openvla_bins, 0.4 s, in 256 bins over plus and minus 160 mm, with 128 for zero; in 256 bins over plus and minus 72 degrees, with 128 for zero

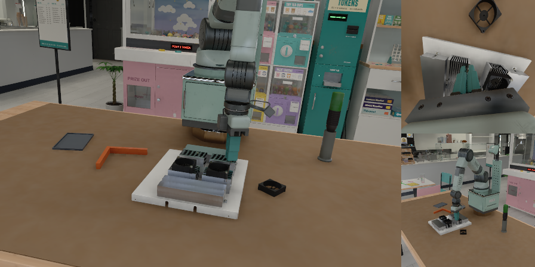R 86 60 898, -7 94 33, 18 34 -92, 6. Camera 428, 7 -94 -33

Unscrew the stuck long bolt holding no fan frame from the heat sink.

129 128 129 128 126 127 0
